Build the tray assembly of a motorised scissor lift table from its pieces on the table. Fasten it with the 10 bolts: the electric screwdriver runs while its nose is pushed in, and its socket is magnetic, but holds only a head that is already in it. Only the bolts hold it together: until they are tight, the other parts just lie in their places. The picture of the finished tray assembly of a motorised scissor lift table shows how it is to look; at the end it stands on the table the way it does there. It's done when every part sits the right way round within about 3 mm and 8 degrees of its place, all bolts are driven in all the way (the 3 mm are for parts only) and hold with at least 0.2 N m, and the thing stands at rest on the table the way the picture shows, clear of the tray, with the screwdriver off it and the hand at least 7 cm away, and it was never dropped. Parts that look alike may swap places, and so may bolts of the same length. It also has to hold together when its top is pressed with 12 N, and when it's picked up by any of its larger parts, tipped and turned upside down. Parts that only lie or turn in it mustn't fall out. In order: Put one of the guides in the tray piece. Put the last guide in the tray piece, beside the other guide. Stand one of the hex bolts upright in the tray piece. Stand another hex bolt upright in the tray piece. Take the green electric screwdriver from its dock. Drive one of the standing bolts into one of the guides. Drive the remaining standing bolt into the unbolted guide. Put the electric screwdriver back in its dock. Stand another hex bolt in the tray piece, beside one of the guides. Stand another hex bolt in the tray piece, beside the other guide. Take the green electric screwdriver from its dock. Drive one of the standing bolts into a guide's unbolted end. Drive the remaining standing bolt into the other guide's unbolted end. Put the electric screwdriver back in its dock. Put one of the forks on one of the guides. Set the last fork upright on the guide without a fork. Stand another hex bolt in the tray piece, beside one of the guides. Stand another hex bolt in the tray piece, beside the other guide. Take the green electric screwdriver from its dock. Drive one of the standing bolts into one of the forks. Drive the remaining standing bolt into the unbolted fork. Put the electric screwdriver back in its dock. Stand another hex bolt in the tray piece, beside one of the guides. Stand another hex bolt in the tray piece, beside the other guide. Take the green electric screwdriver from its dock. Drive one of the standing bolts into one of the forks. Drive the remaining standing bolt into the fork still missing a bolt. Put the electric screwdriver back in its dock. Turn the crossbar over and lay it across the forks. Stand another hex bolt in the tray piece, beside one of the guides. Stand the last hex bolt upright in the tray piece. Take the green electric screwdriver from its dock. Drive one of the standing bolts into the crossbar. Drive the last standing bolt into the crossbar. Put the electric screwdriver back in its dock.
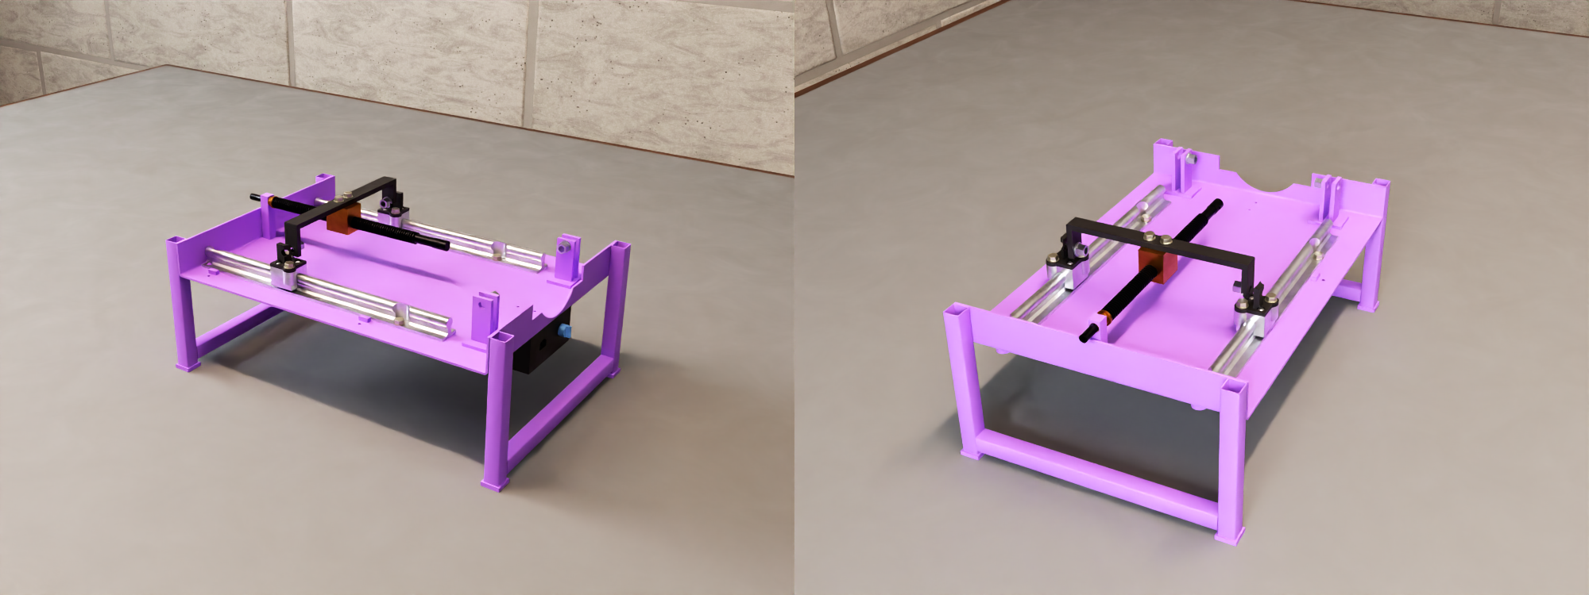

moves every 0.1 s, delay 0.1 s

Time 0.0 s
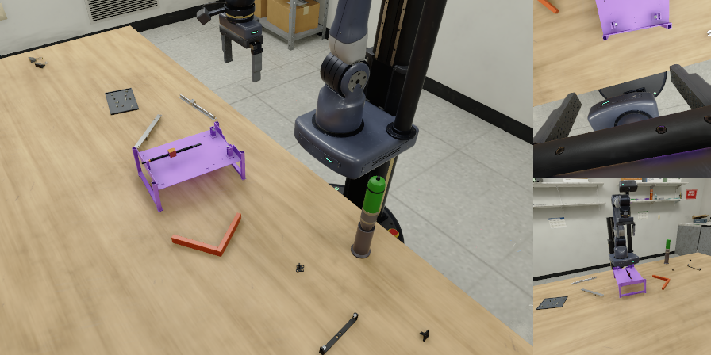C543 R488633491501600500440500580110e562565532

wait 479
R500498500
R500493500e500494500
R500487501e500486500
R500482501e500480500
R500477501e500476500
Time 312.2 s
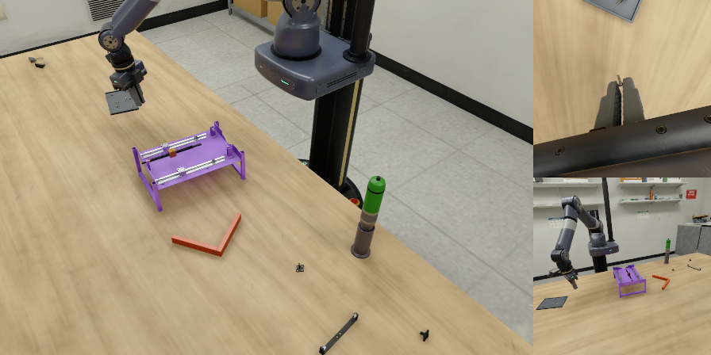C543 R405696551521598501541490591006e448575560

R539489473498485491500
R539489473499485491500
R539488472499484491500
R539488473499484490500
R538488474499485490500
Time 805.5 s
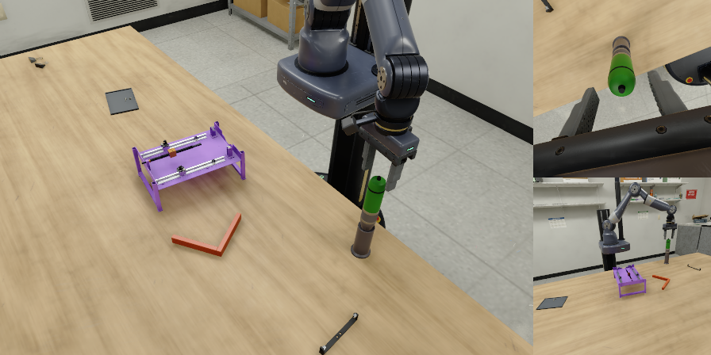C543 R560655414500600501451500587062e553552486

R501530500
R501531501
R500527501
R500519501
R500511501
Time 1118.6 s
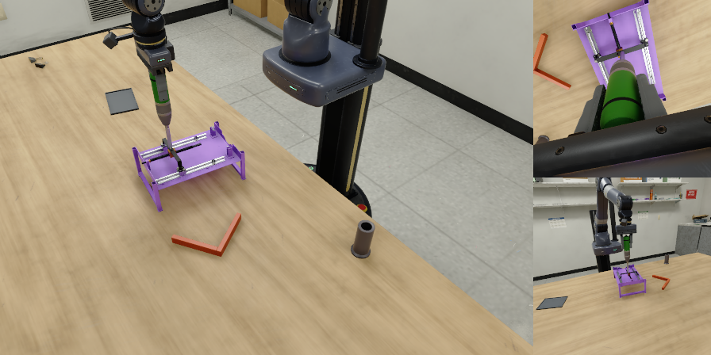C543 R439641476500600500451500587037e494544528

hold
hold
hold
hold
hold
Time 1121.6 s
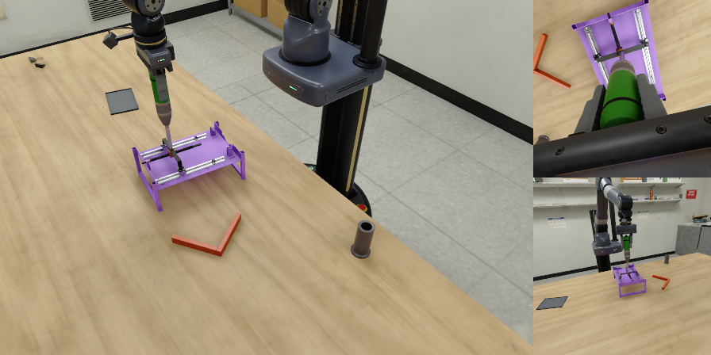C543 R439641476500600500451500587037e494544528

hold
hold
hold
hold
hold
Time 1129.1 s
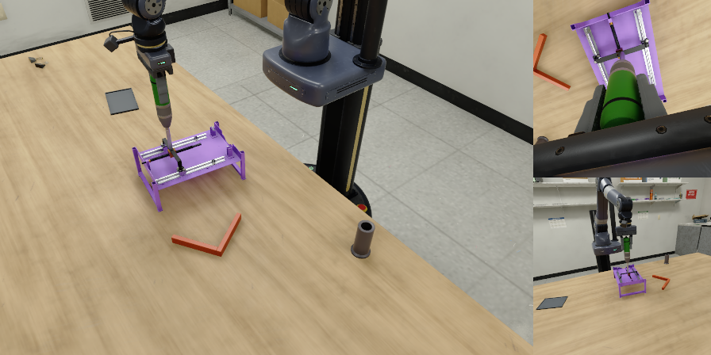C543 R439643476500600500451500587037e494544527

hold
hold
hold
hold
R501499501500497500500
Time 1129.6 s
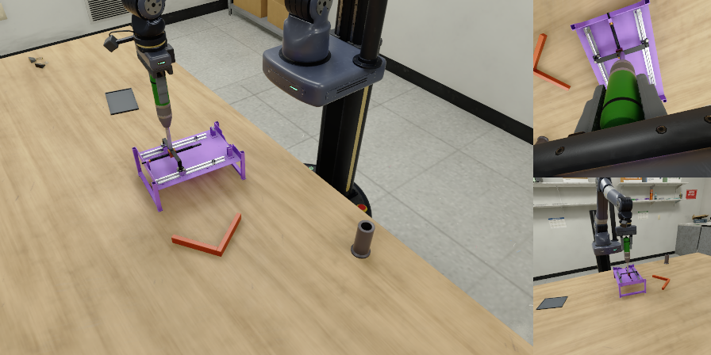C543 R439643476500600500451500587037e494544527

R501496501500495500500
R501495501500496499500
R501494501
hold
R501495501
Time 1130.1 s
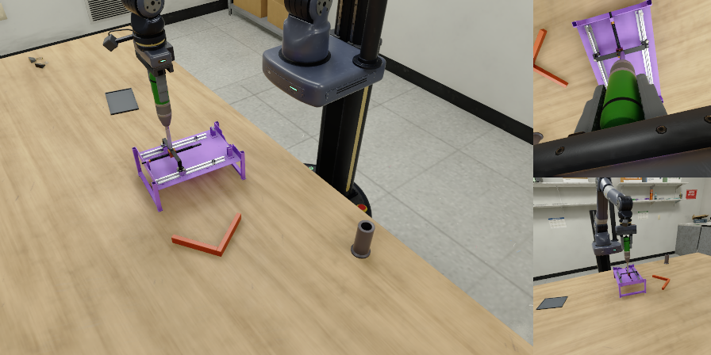C543 R439641476500600500446500584037e494544528

R500497501
hold
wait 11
R501497502
R501495502
R501491502
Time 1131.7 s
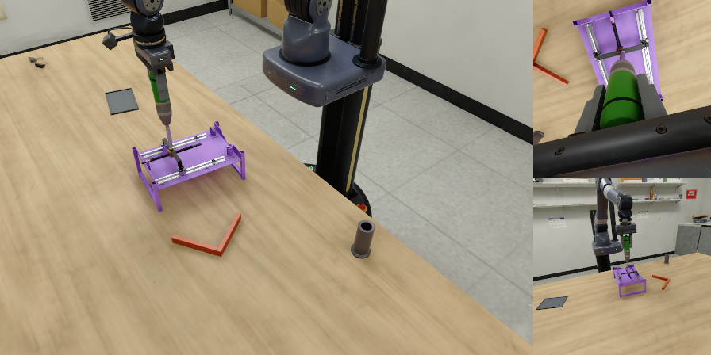C543 R439641476501600500446500584037e494543528

R501487502
R504486505
R509490511
R516497519
R522502528
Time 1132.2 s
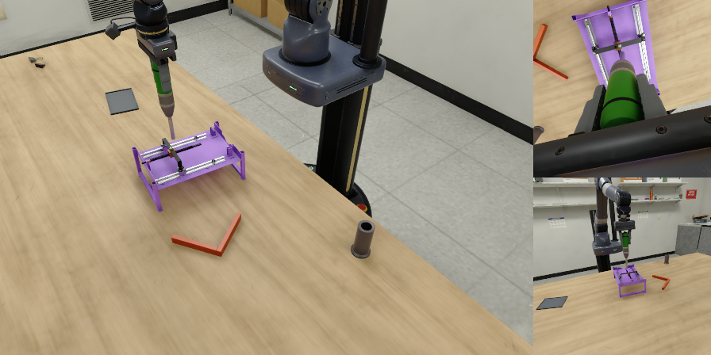C543 R443637481500600500446500584037e498539532

R527504535
R530504539500500500500
R531505539
R530505537
R525504530
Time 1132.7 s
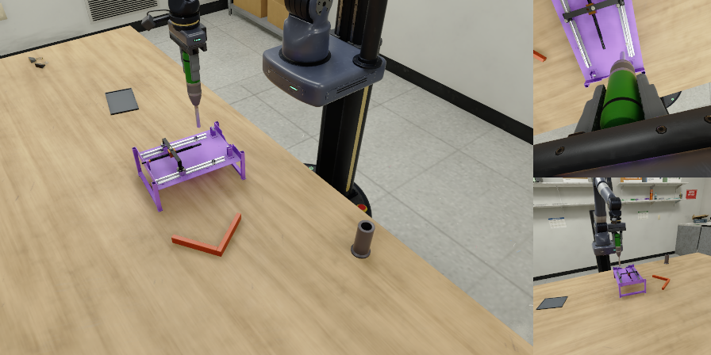C543 R459640500500600500446500584037e510531545

R515501519
R507500509
R503499504
hold
hold
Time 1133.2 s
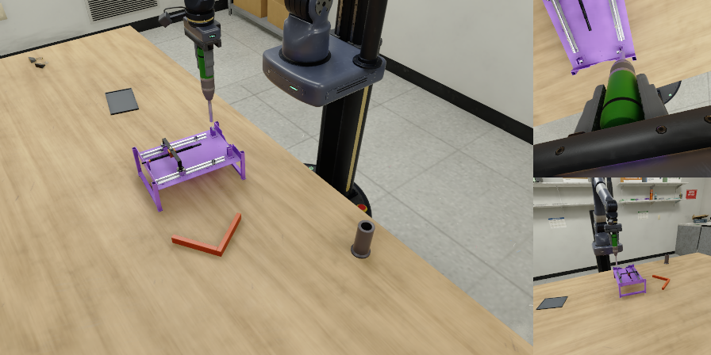C543 R464641505500600500446500584037e513529548

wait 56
R500499500
R501501500
R502503500
R503505500
R502505500
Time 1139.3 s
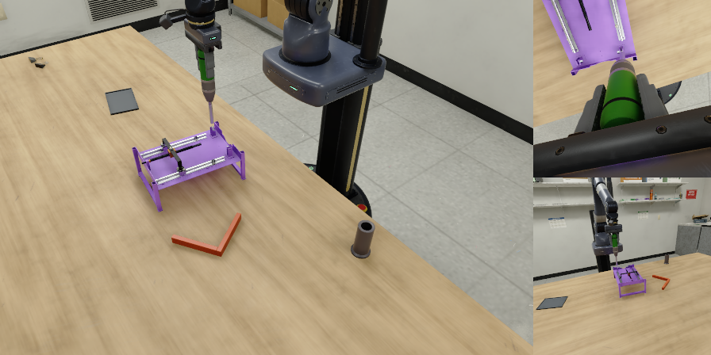C543 R464643505500600500446500584037e513529547

R501504501
R500503501
R500502501
R500502500
R501503501
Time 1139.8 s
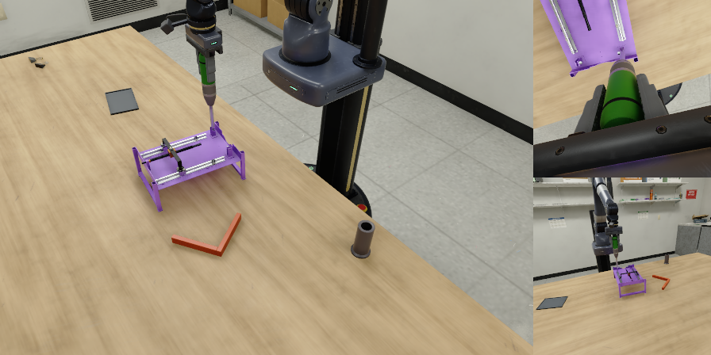C543 R464645505500600500446500584037e512530546

R501504501
hold
R500503501
hold
hold
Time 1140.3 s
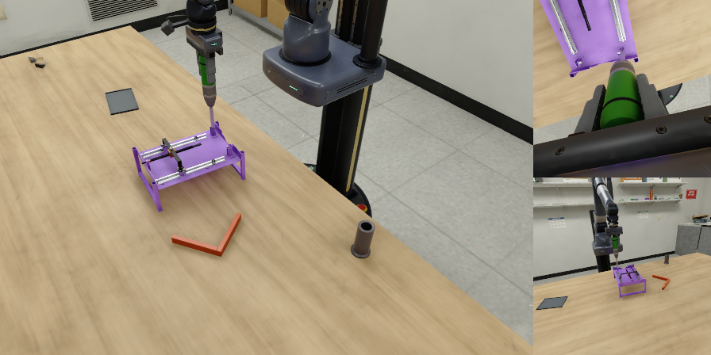C543 R464646505500600500446500584037e511530546

R500502500
hold
R501502501
hold
R501503502
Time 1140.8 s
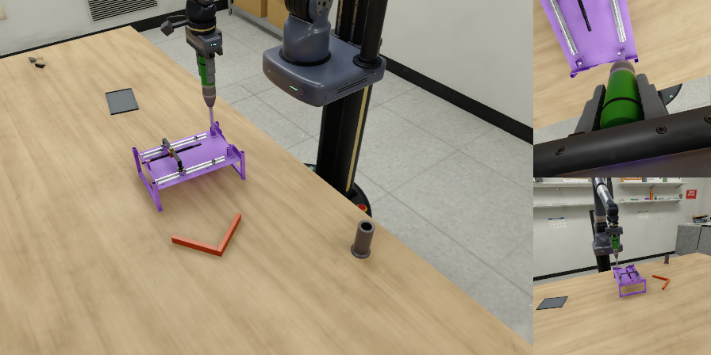C543 R464646505500600500446500584037e511530546

hold
hold
R500501501
R500499501
R501495502
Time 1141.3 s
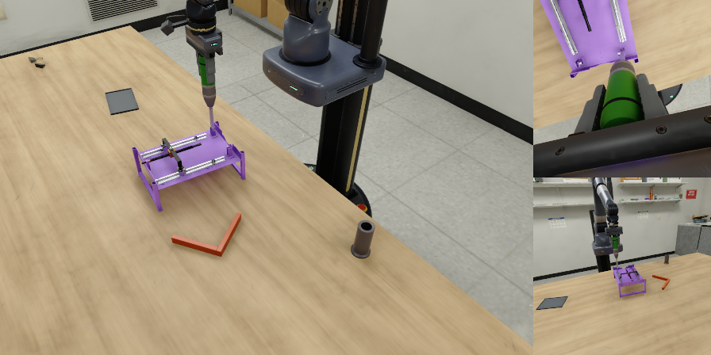C543 R464646505500600500446500584037e511530546

R501490502
R500485501
R500481501
R500484501
R500491501
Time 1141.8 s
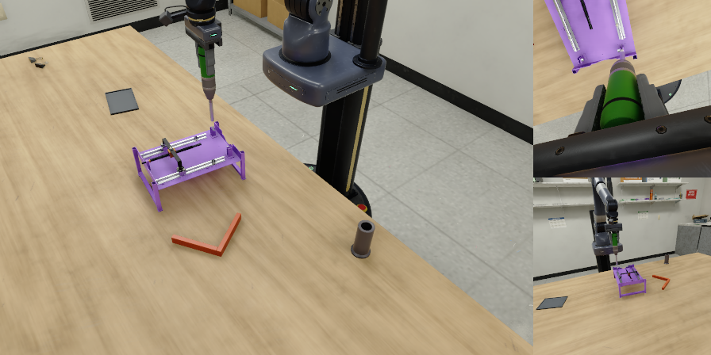C543 R464639505500600500446500584037e515528549

hold
hold
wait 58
R500499501
R500501500
R500504500
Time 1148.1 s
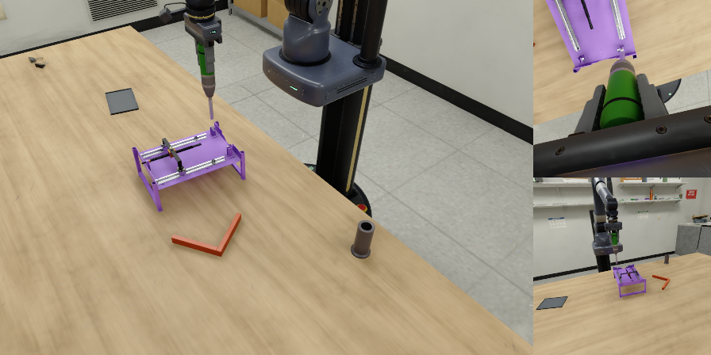C543 R464639505500600500446500584037e515529549

R501507500
R501507500
R500507501
R500506501
R500505500
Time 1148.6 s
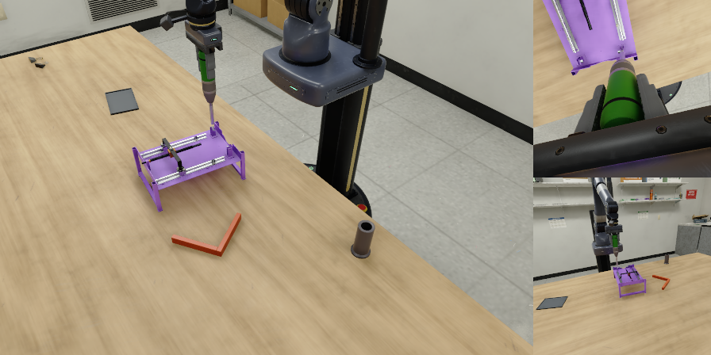C543 R464644505500600500446500584037e512530547

R500504500
R500503501
R500502501
R501503501
R501504501
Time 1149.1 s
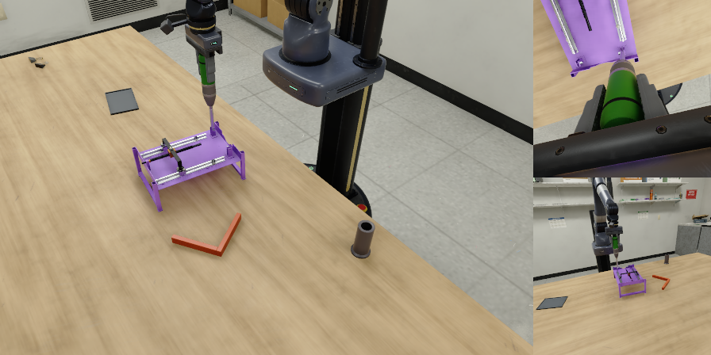C543 R464646505500600500446500584037e511530546

R501504501
hold
hold
hold
hold
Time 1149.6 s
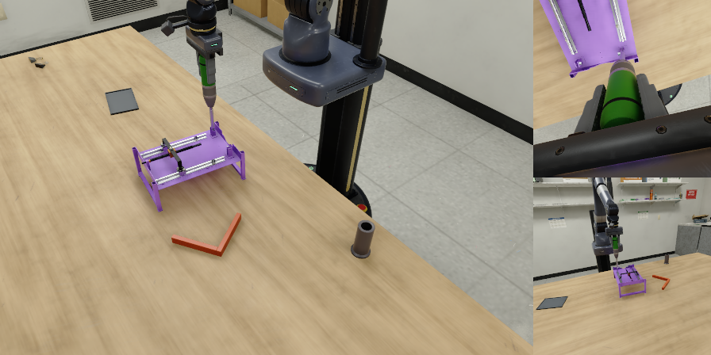C543 R465646505500600500446500584037e511530546

hold
hold
hold
R501502501
hold
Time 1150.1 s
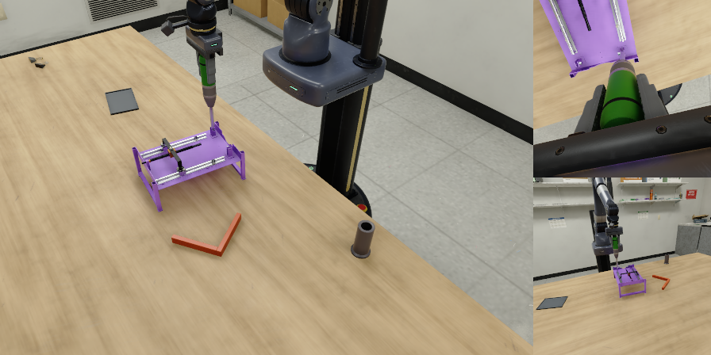C543 R465646505500600500446500584037e511530546

R500502501
hold
hold
R501501500
hold
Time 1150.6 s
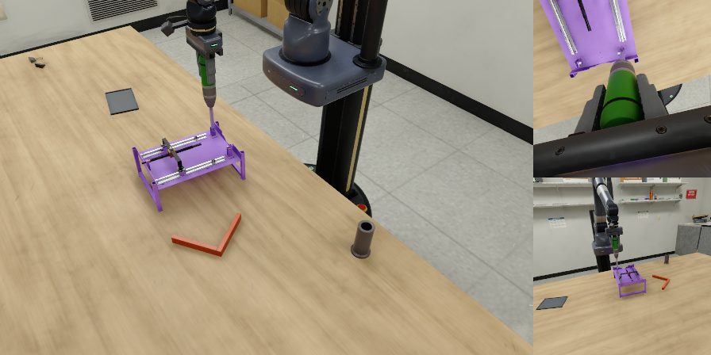C543 R465646505500600500446500584037e511530546

hold
hold
R500502502
hold
R500500501
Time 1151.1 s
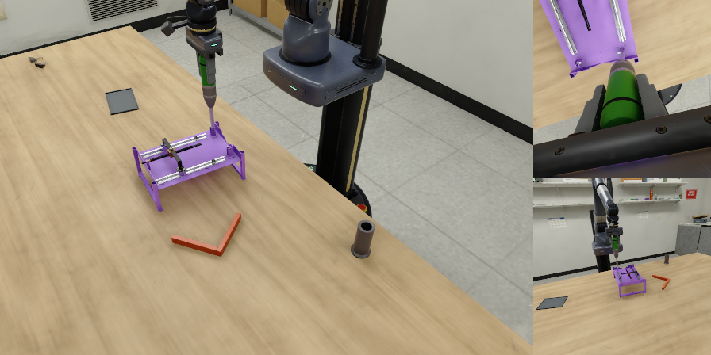C543 R464646505500600500446500584037e511530546

R501498500
R501496500
R501494501
R500489501
R500484500
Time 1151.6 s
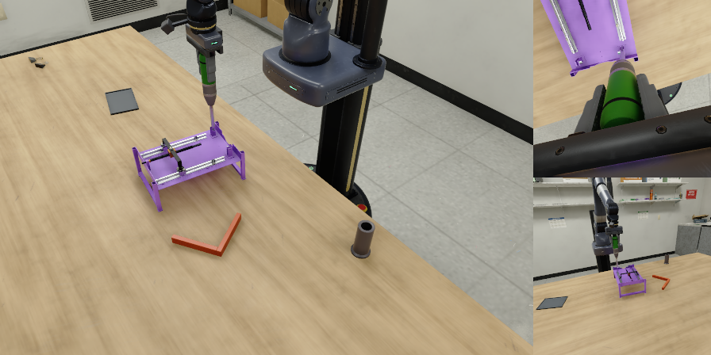C543 R465644505500600500446500584037e512530547

R500483500
R500486501
R500490501
hold
hold
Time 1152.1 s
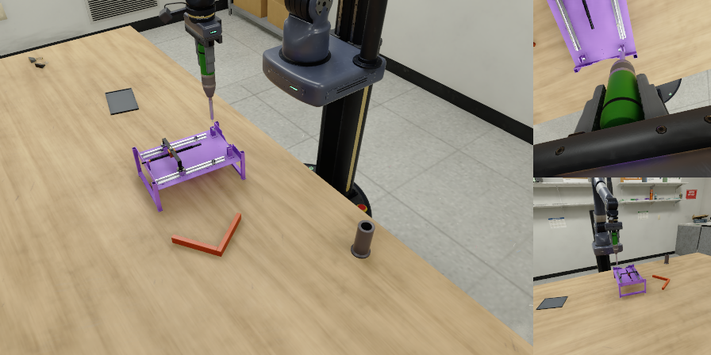C543 R465638505500600500446500584037e515528549

hold
hold
hold
hold
hold
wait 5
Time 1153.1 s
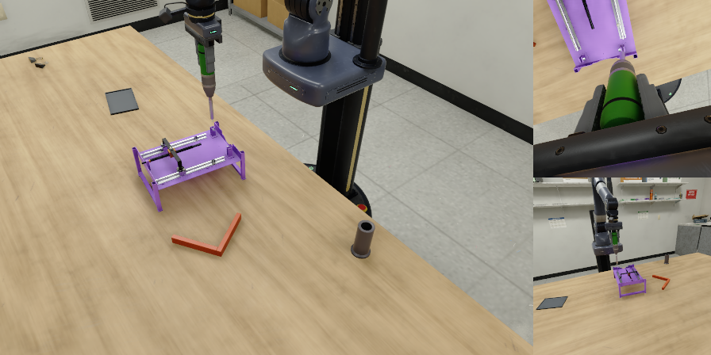C543 R465638505500600500446500584037e515528549

hold
hold
hold
hold
hold
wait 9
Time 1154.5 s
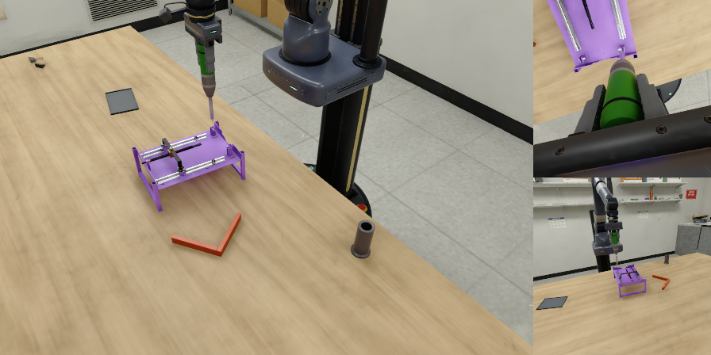C543 R465638505500600500446500584037e515528549

hold
hold
hold
hold
hold
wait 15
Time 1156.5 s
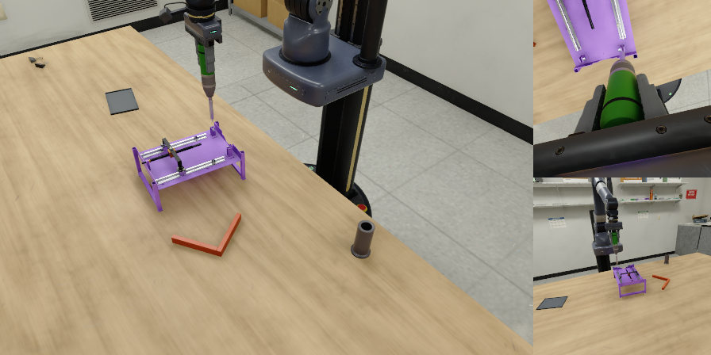C543 R465638505500600500446500584037e515528549

hold
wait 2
R498498498
R495498494
R489497486
R483496479
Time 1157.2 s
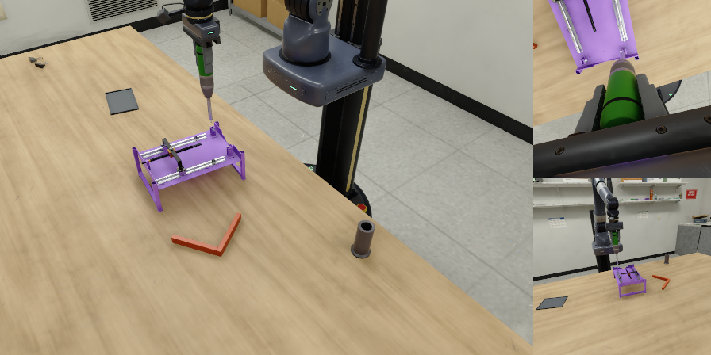C543 R462638501500600500446500584037e513529547

R478496472
R474496468
R472495466
R472495465
R474496467
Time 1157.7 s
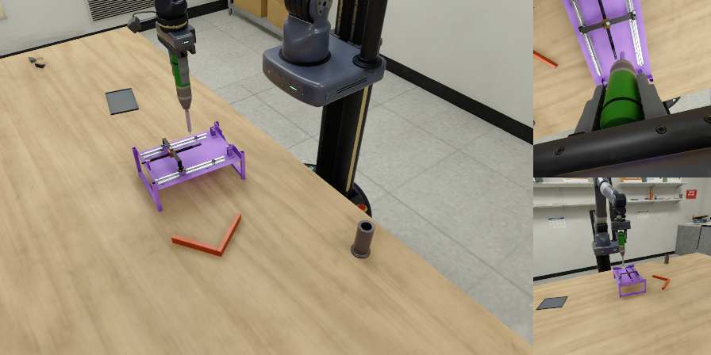C543 R448636484501600501446500584037e501537535

R478498472
R486502482
R493505491
R498503498
R500501501
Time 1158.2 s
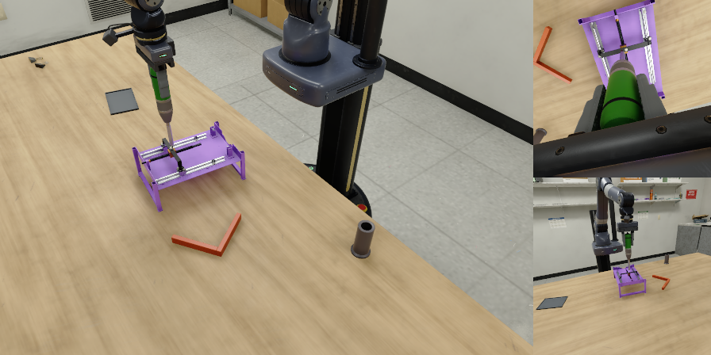C543 R440638474500600500446500584037e495543528

hold
hold
hold
hold
hold
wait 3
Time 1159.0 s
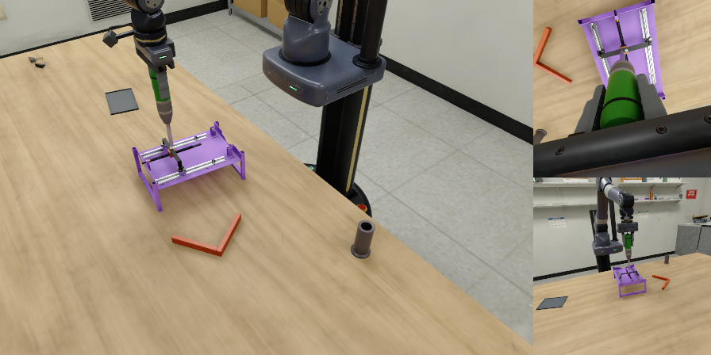C543 R440639474500600500446500584037e495543528

hold
hold
hold
hold
hold
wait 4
